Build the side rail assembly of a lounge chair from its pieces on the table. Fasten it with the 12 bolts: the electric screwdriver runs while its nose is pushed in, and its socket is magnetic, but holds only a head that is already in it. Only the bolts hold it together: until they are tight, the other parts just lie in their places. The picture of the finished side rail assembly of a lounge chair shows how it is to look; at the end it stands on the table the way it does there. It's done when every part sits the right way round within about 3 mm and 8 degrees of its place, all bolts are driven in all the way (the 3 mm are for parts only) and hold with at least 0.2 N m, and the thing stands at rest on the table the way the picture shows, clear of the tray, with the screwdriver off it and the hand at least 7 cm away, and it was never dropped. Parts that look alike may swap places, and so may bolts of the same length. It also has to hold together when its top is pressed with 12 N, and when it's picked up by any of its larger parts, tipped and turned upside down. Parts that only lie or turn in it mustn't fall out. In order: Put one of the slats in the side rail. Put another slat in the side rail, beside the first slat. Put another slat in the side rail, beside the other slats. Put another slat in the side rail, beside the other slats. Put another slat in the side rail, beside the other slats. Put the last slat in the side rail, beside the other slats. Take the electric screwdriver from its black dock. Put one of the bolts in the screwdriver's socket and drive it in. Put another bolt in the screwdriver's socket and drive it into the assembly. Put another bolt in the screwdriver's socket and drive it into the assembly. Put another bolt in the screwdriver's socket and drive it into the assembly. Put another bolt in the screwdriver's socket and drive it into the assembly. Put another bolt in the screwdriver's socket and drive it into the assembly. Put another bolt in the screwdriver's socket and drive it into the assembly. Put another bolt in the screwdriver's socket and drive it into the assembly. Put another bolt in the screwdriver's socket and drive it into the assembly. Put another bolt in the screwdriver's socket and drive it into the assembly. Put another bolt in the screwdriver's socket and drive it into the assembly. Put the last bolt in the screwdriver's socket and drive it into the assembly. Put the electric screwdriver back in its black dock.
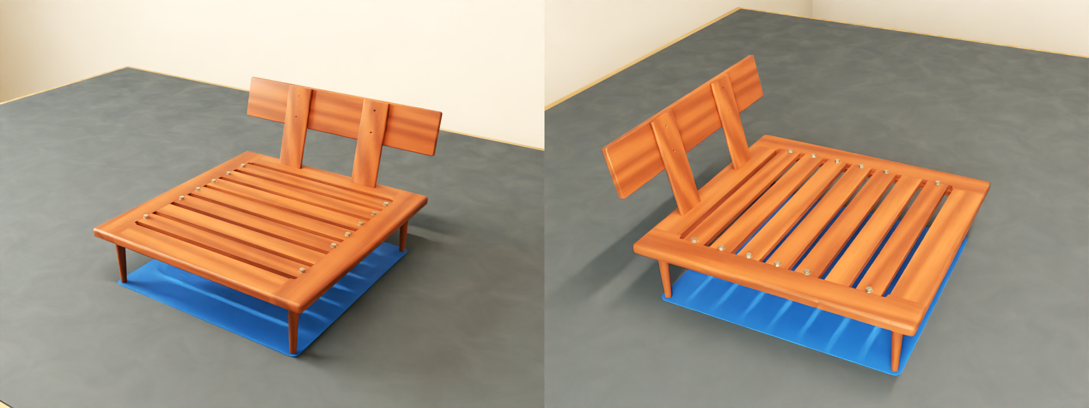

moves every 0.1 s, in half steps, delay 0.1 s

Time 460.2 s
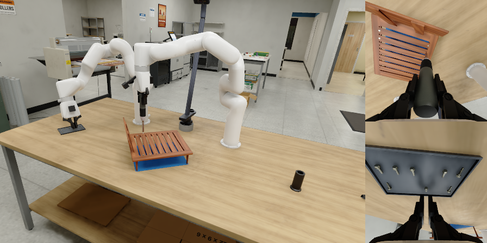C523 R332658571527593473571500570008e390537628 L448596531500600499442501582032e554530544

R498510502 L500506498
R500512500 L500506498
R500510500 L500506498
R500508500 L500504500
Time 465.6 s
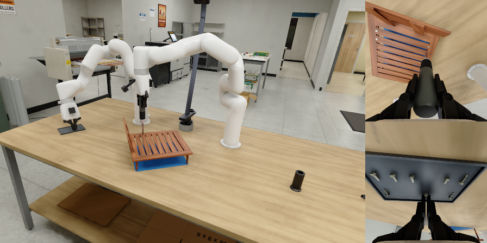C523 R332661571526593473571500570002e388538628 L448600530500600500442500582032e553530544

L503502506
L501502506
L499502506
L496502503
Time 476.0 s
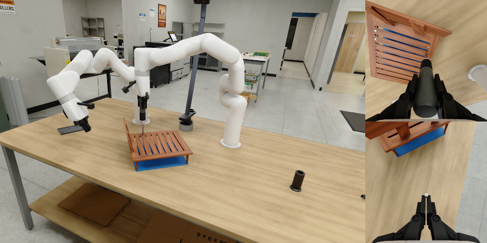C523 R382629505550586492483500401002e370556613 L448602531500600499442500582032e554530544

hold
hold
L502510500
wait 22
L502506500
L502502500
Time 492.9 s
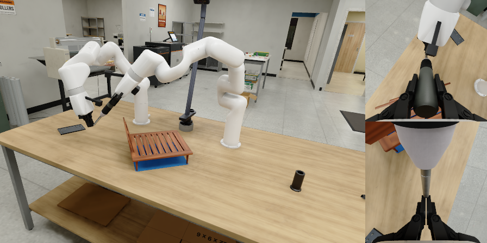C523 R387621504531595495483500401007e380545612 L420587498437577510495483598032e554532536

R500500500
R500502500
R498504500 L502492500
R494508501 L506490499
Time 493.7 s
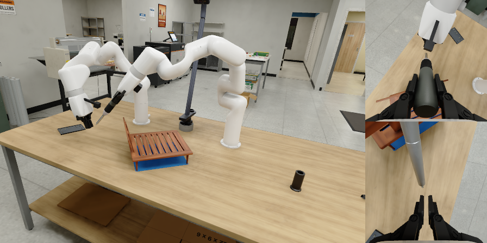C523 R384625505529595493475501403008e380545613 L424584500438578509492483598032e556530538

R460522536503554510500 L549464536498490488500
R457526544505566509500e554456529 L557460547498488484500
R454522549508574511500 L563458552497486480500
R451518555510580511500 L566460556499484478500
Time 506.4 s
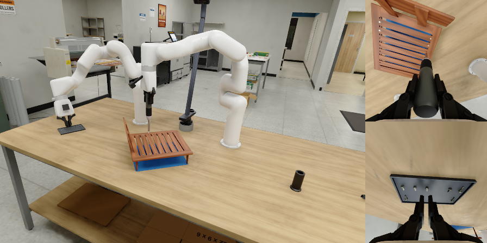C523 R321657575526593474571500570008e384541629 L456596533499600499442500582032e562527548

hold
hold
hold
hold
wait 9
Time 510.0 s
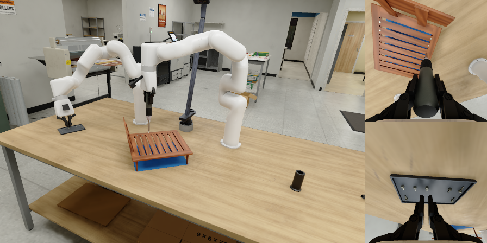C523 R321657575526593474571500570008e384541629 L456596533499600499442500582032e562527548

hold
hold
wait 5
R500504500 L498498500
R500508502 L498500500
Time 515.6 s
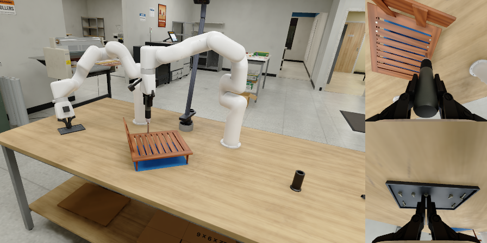C523 R321661576526593474571500571002e382542630 L455600533499600499442500582032e561527547

hold
L502502498
L501502496
hold
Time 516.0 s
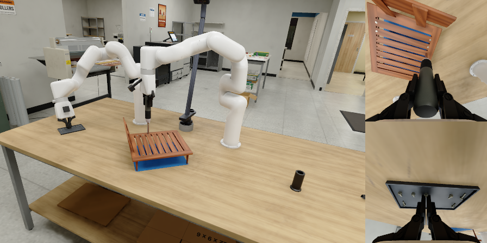C523 R321661576526593474571500571002e382542630 L455600533499600499442500582032e561527547

L504502497
L506502499
L506502501
L503502504
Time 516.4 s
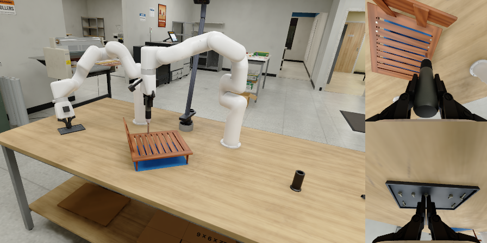C523 R321661576526593474571500571002e382542630 L456600533499600500442500582032e562527547

L499502506
L495502505
L494502503
L496500497
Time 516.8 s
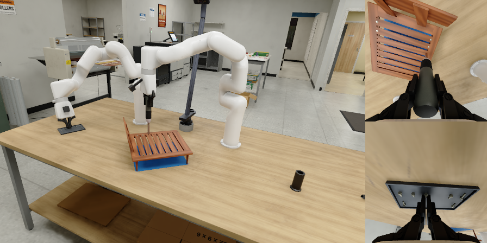C523 R321661576526593474571500571002e382542630 L456600534500600499442501582032e561527547

L497502496
L499502496
L502500498
L504500497
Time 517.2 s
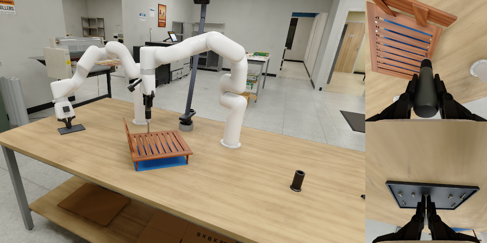C523 R321661576526593474571500571002e382542630 L455600533500600500442500582032e560528547

L504502501
hold
L498502502
L498504500
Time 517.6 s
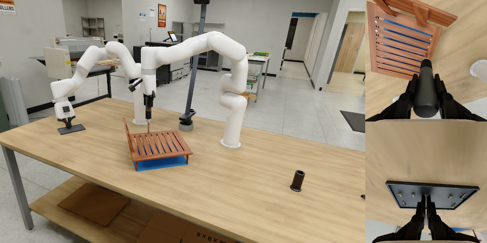C523 R321661576526593474571500571002e382542630 L456600533499600500442500582032e562527547

L498504500
hold
hold
hold
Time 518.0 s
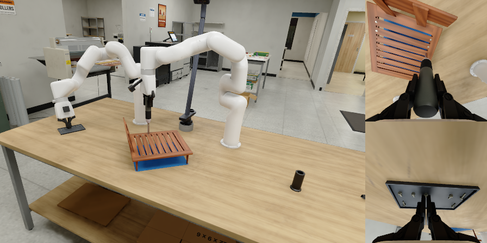C523 R321661576526593474571500571002e382542630 L455601533500600499442500582032e561527547

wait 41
L500504500
R500498500
R500492500 L502506500
R500484500 L502508500
R500478500 L502510500
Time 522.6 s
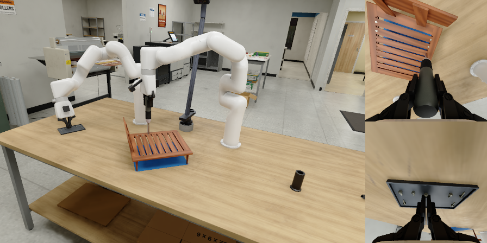C523 R321660576526593474571500571002e383542630 L456601533499600499442500582032e561527547

R502472500500498500500 L500510500
R503466496500492500500 L502510500
R509462489502484502500 L502510500
R516466482504472503500
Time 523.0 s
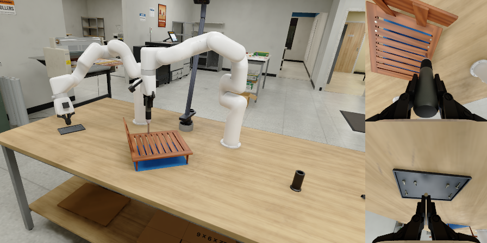C523 R322653575527593475568500573002e386540630 L456601533499600499442500582032e561527547

R521468473505460507500e517486476
R526478466507450509500 L500510502
R529482462508440513500
R535490459506434515500
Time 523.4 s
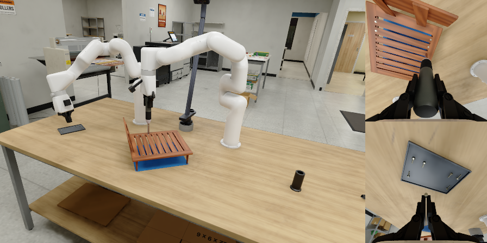C523 R326647569527596488541500591002e390537625 L456601533499600499442500582032e561527547

R536490451502428518500
R538492451502428518500e525486474 L500510500
R535492457500430518500
R538488453496428517500 L502510500
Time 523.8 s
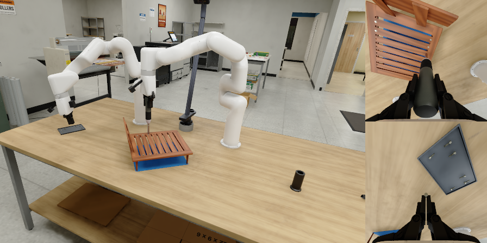C523 R334645559517599502489500599002e393534621 L455602533500600499442500582032e561527547

R541490456494428517500
R537490457490430515500e539482489
R534492453490430513500
R534490449487428512500
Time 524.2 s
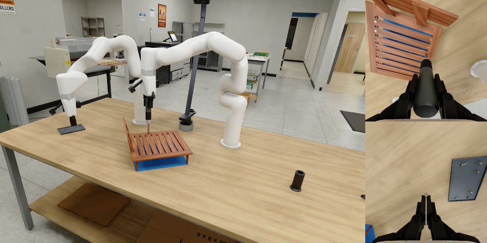C523 R342643550503600502438500579002e401531618 L456602533499600499442500582032e561527547

R534492451485426512500
R532492453485430508500e518494502
R536492451483430506500 L502510502
R536490449482430504500
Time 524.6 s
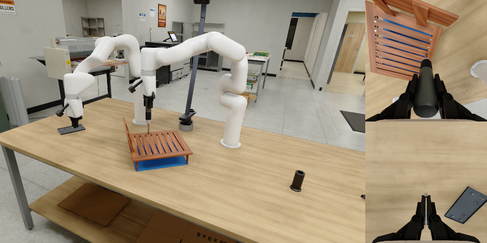C523 R350641538497600491406500534002e406529618 L456602533499600499442500582032e561527547

R538494453482430500500
R538492453482428498500
R536492455481428496500
R536488455483428494500 L500510500
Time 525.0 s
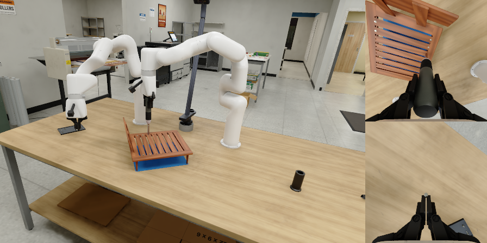C523 R359639528505597478402501480002e400531623 L456602533499600499442500582032e561527547

R538488455485430492500e430542521
R540488450485428490500 L500510500
R540488450486428488500
R538490455490432487500
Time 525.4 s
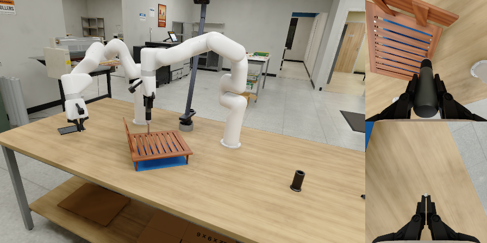C523 R367636517525593474427500431002e385540628 L455602533500600499442500582032e561527547

R542488454492434487500
R541488460494442487500
R534484467496452488500
R527484476497464492500
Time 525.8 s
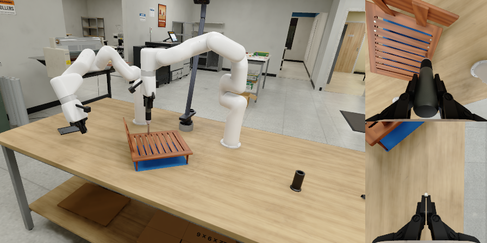C523 R376634508544588484466501406002e372553621 L455602533500600499442500582032e561527547

R526482482499474494500
R519486489499484496500
R511486494 L500508502
R508490497
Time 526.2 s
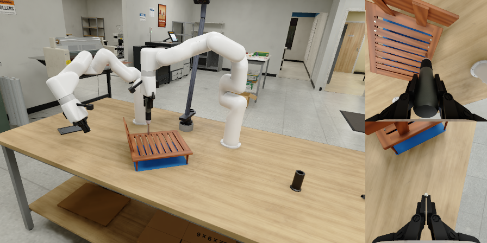C523 R381630505549587492483500401002e369557614 L455602533500600499442500582032e561527547

R506492497500500500500
R504496499 L500510502
R500498500
hold
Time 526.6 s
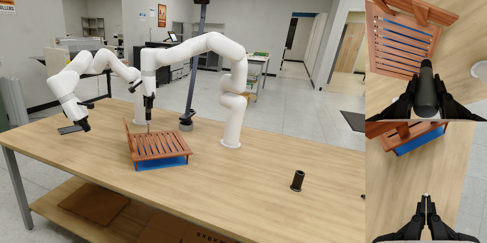C523 R382629505550586492483500401002e369557614 L455602533500600499442500581032e561527547

L502510502
hold
hold
hold
hold
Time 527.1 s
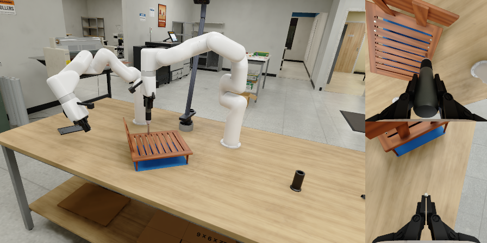C523 R382629505550586492483500401002e369557614 L456602533499600499442500582032e561527547

hold
hold
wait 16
L500508502
L500506502
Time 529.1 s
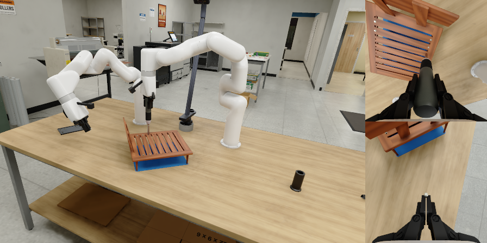C523 R382629505550586492483500401002e369557614 L456602533499600499442500582032e561527547

L498502502
L498496500
L498486500
L500476498
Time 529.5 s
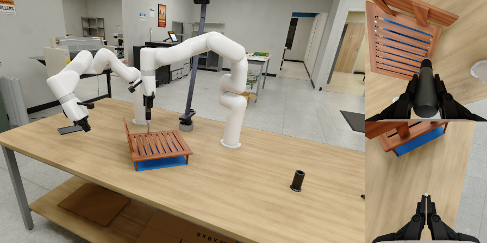C523 R382629505550586492483500401002e369557614 L455602533500600499442501582032e561527547

L499452494502498502500
L497434490504494503500
L502432486507490507500
L506424481510486511500
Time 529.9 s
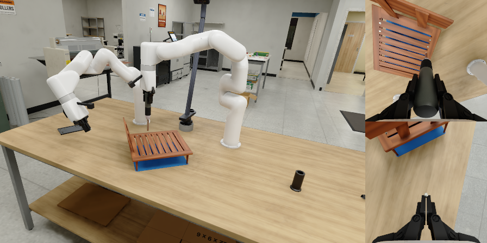C523 R382629505550586492483500401002e369557614 L455594532498600501441498580032e562527547

L505414475512482515500
L504416469514480516500
L495430464515478518500
L484442458515476522500
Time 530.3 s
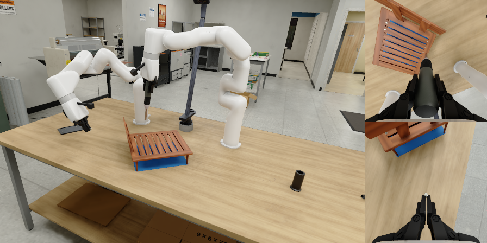C523 R382629505550586492483500401002e369557614 L456577527488599509432485572032e566526549

L472464455515476522500
L457480449513474524500
L442500443513474524500
L434514440511474525500
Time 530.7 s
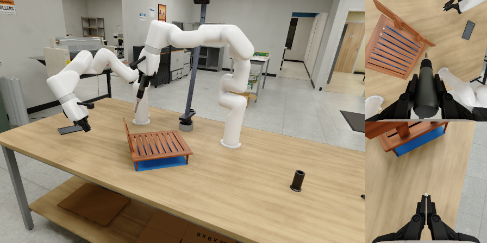C523 R382629505550586492483500401002e369557614 L450568518469594515424466556032e567526548

L432528444509476525500
L432534446507476525500
L435542450507478523500
L436544460505482520500
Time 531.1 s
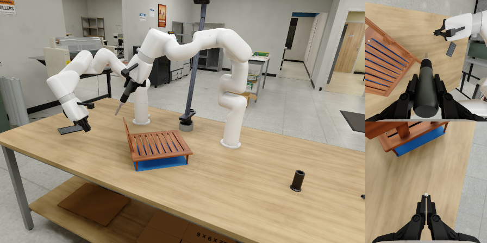C523 R382629505550586492483500401002e369557614 L436574505450586515423449538032e562528542

L446542477502486516500
L454538486502490514500
L467532494501494510500
L478524501501496504500
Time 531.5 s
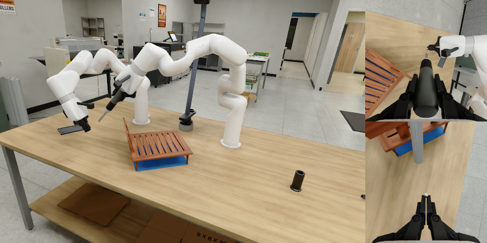C523 R382629505550586492483500401002e369557614 L424583498439578511426439527032e556530537

L484514504
L492506503
L498502498
hold
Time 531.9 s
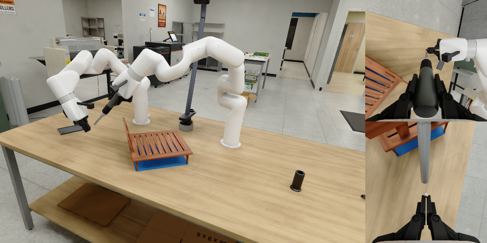C523 R382629505550586492483500401002e369557614 L420587498438578510426438526032e554532535

hold
hold
L500498500500500502500
hold
hold
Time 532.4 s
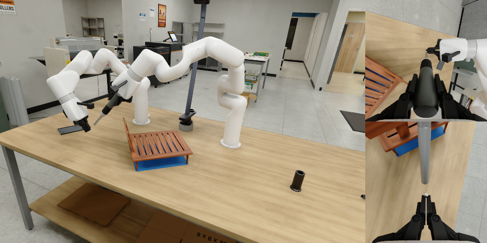C523 R382629505550586492483500401002e369557614 L420587498438577510427437526032e554532535

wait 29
R502496500
R506492499
R510488499
R512484500
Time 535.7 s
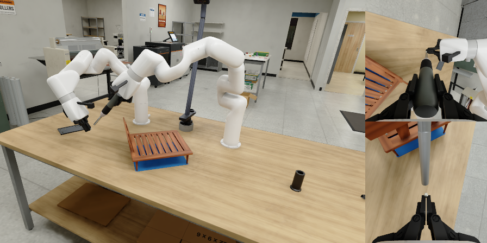C523 R382628505550586491483500401002e369556614 L420587498437577510427437526032e554532535

R512482500
R510484499
R510490499
R508490499e508492497
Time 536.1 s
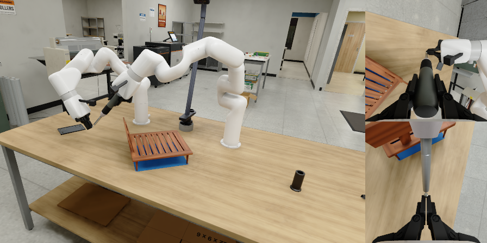C523 R385625505550586492483500402002e370555615 L420587498437577510427437526032e554532535

R506492499
R502494498
R500496500
R502494500
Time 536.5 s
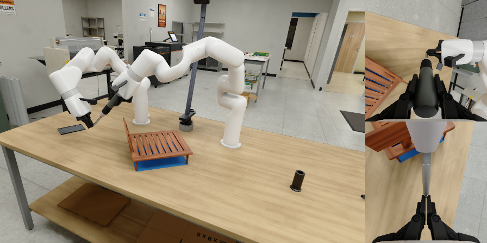C523 R386623504549586492483500401002e371554614 L420587498437577510427437526032e554532535

R506496499
R506500499
R506502499
R506502501
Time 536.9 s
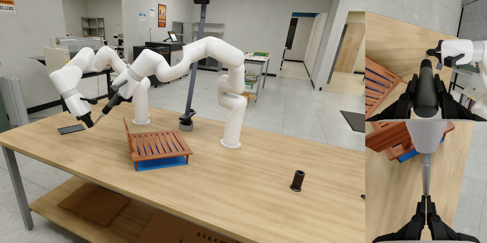C523 R387622504549587492483500401002e372553614 L420587498437577510427437526032e554532535

R506500501501500504500
R504496499502498512500
R504494497502498516500 L498498500492508503500
R504494497504500514500 L498498500483520506500
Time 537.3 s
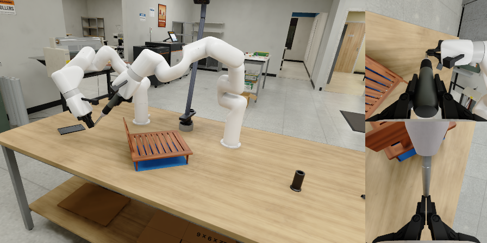C523 R387623504545589492483500401002e373552614 L421587498438578510426438526032e554532535

R502494500504500512500 L496500501477528507500
R500496502501500510500 L498498500477530507500
R500496500501500506500 L498498500475530507500
R500498500500500502500 L498498502475528507500
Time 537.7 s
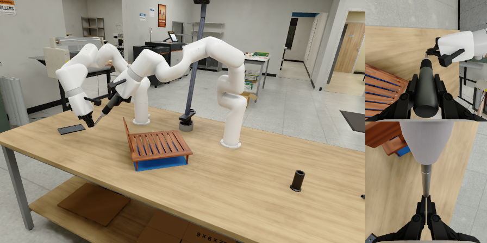C523 R387622504537593494483501401002e376548613 L420587498438578511435441548032e554532535

L498498500476528505500
L498500498476528505500
L498500498477530507500
L498500500475528507500
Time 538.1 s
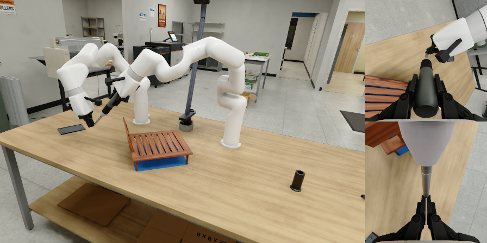C523 R387622504536593494483500401002e377548613 L420587498437577510450450571032e554532534

L498500500474528505500
L498500500476528505500
R502498500501500504500 L500502500477528507500
R500496500501500508500 L500502502475528507500
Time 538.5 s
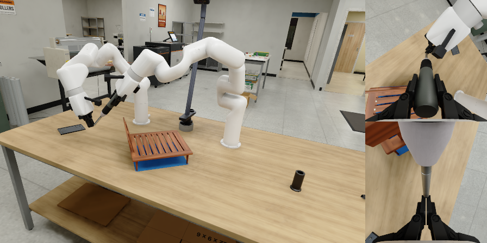C523 R387622504536593494483500401002e377548613 L420587498437577511469463588032e554532533

R502494500501498508500 L500498502474528505500
L498498500476528503500
L498498500482520502500
L500500500492508503500
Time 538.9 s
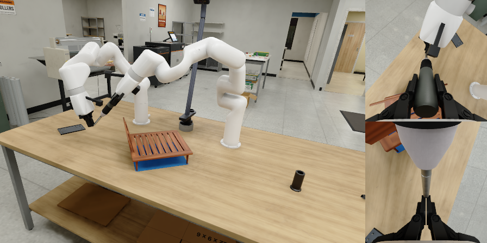C523 R387621504531595495483500401002e379546613 L420587499437577510491480597032e555532533

hold
hold
hold
hold
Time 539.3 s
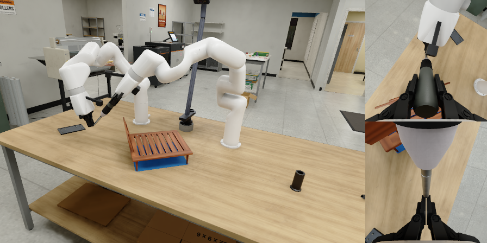C523 R387621504531595495483500401002e379546613 L420587499436577510495483598032e555532533

hold
hold
L498500500
hold
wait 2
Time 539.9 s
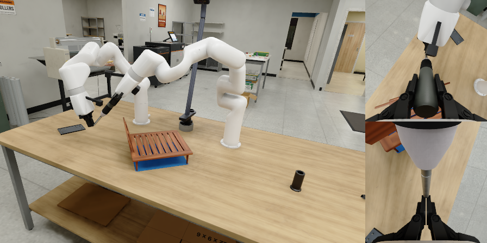C523 R387621504531595495483500401002e379546613 L420587499436577510495483598032e555532533

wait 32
R500500500500500500514
R500500500500500500503
hold
hold
hold
R498504500
